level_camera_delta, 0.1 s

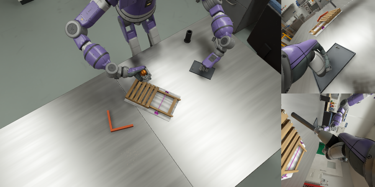R 27 941 546, 71 36 -60, 68 -14 72, 0, tips 36 65 102, 20 37 70, 5 35 69, -9 32 64. L 377 1091 724, -7 100 -2, 75 7 66, 0, tips 18 -41 105, 19 -53 107, 6 -45 63, -10 -43 56. Base. Camera 1100, -3 89 45, 100 3 0

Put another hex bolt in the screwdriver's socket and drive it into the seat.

R500499500500500500500t498505498i502508485m500510486r499512490 L500503500500500500500t500495498i500505498m500500501r500501501
